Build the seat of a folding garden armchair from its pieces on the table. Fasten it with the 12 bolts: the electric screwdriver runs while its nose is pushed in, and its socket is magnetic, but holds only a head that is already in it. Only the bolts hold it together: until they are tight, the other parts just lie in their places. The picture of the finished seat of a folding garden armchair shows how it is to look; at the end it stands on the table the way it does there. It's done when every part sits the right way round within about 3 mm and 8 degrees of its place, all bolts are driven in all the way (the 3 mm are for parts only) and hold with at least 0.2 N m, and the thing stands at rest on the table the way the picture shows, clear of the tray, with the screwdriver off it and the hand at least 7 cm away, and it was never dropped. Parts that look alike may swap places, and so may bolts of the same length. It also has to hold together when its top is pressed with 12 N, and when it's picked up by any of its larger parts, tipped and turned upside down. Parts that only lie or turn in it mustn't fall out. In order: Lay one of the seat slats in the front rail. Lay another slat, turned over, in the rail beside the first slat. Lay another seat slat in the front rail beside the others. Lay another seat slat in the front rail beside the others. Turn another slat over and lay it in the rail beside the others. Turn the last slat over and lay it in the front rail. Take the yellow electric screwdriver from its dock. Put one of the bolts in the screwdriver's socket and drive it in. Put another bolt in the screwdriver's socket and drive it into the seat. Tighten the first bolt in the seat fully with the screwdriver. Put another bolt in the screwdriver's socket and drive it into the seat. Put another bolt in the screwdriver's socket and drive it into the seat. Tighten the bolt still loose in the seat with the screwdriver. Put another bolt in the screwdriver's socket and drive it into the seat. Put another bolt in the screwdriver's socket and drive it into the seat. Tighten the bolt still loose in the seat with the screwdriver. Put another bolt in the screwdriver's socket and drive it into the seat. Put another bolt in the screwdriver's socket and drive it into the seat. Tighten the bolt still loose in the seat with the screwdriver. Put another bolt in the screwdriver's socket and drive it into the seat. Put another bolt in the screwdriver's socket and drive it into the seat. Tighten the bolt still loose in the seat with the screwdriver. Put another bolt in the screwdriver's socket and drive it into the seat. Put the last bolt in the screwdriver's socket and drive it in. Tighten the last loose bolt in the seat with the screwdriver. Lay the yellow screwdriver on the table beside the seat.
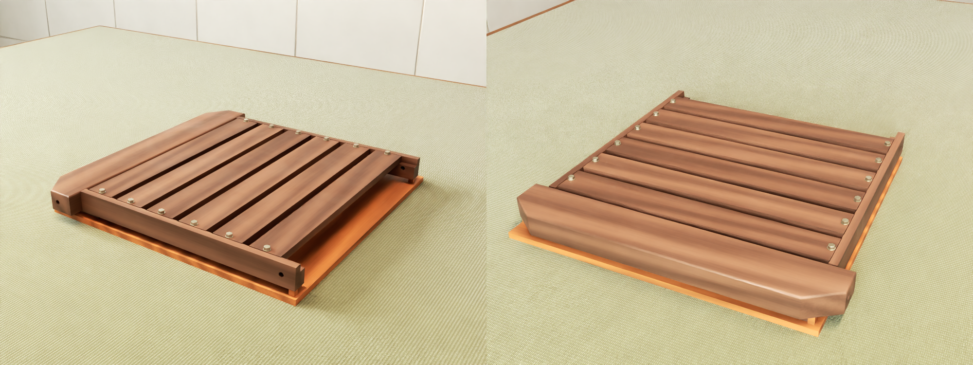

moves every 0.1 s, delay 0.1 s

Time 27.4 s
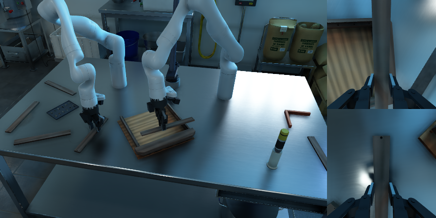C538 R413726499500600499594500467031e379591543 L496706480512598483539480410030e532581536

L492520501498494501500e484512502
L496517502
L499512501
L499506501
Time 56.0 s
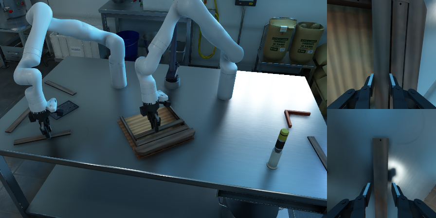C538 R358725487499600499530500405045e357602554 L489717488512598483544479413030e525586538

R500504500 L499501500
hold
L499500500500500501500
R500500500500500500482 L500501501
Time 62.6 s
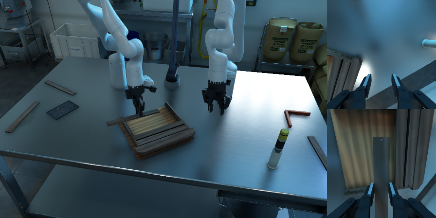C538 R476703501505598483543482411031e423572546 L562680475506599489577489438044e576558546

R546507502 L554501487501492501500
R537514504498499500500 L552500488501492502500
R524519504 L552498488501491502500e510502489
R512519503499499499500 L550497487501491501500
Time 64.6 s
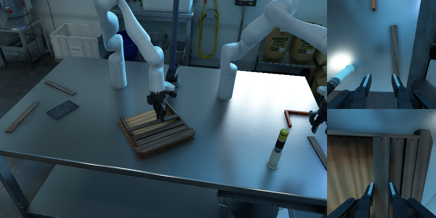C538 R496714503506598480545479413031e440578539 L667689451501600499599499489044e618586505

L530538493500494501500
L522537496500495500500
L512532498500497500500
L506525500500498499500
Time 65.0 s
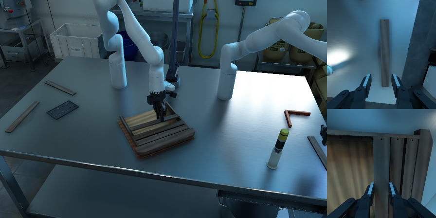C538 R496714503506598480545479413031e440578539 L678705448500600500600500496044e627597498

L502519500
L498511499
L499505499
L500501499
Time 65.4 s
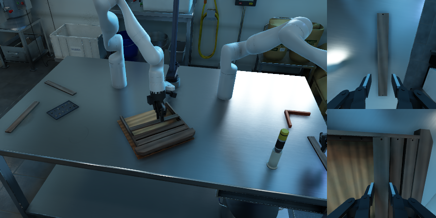C538 R496714503506598480545479413031e440578539 L679712448500600501600500498044e628600497

hold
hold
hold
hold
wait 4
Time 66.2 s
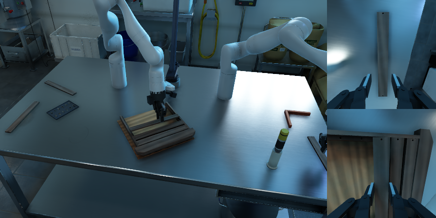C538 R496714503506598480545479413031e440578539 L679712448500600500600500498044e628600497

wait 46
R502503499 L500502500
R504507498500499501500 L499505500
R503508499 L500510499
R501505499 L501513498
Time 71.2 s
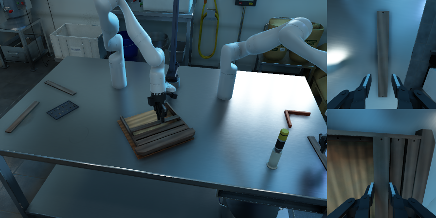C538 R497716503506598480546480413031e442580538 L679714448500600500600500498044e628600496

R500504500 L503516498
R500503501 L503519498
R501502501 L503519498
L502515498499499500500
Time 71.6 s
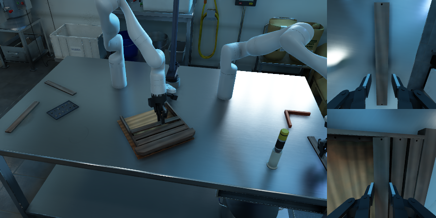C538 R497718503506598480545479413031e442580537 L680721447500600501600500498044e630605494

R502500501 L501511500
L500508500
R502501500 L500505499
R502501500500500499500 L500503500
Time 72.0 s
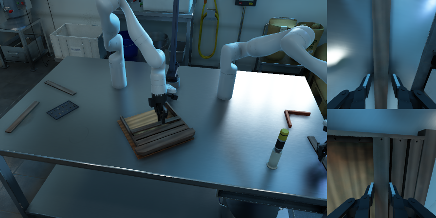C538 R497718503506598480546480413031e443580537 L681725447500600500600500499044e631607494

R501502500
R501502500500500499500 L499500500500500500482
R501502501501500499500
R501502501
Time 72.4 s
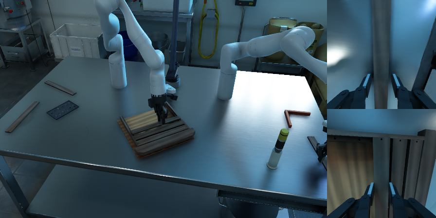C538 R497718503508598481545480413031e441581536 L681725447500600500600500499037e631607494

L500500500
R502502501
R501502501500500499500 L500500501500500500490
L500500500500500500490
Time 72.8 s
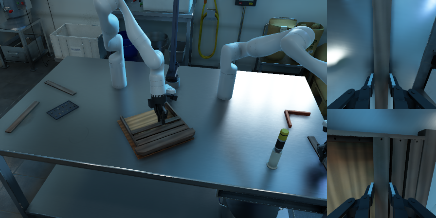C538 R497718503508598481545480413031e441581536 L681725447500600500600500499030e631607494

L500500500500500500490
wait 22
L500499500
R500502501 L500497500
L500491500
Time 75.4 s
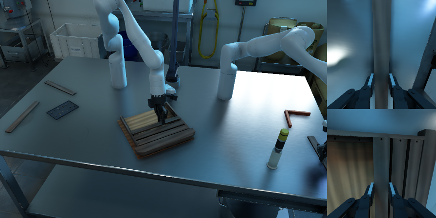C538 R497718503508598481545479413031e441581537 L681725447500600500600500499030e631607494

R500503501500500500515 L500485500
R500503501500500500508 L499476501500501500500
L498469502500502500500
L496458502500503500500e490479510
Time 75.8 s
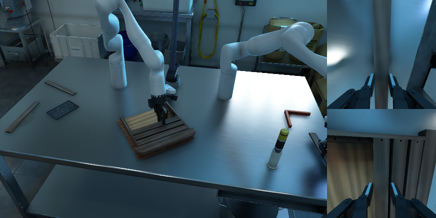C538 R497719503508598481545480413040e442581536 L680715447500600499600499497030e629601496

L495451502500504500500
R500497500 L491447503500505500500
R500496501 L489447505500505500500
R500493501 L481453506500505500500
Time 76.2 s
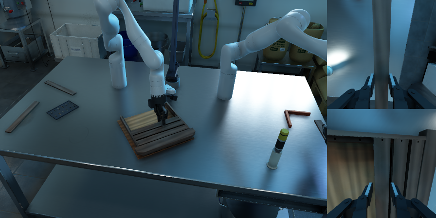C538 R498718503508598481545479413039e441580537 L677694449501600499600499491030e624590503

R499492502 L475457507500505499500
R498488502 L468461507499505499500
R497485504501500500500 L465463509499506499500
R492480507501501500500 L461469511500506500500
